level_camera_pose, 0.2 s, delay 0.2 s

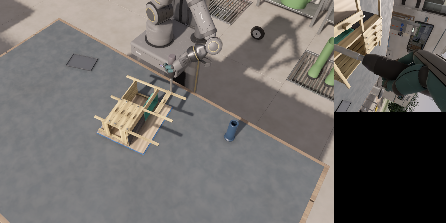R 9 875 879, -65 57 50, -61 -1 -79, 0, tips 13 40 103, 18 46 102, 4 37 103. Base. Camera 1138, 1 81 59, 100 -1 0
R502719470435557550439499421000t500500500i500500500m500500500 B500500500

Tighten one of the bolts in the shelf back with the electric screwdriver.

R502720470436559549439500421000t503524486i498485493m500494496
